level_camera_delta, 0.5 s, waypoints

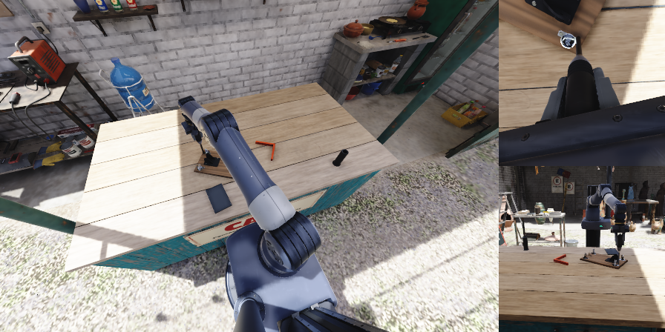R -290 676 667, -9 99 13, -84 0 -55, 32. Base. Camera 1604, 0 82 57, 100 0 0

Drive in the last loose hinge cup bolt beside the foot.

R495499500500500500468 B500500500
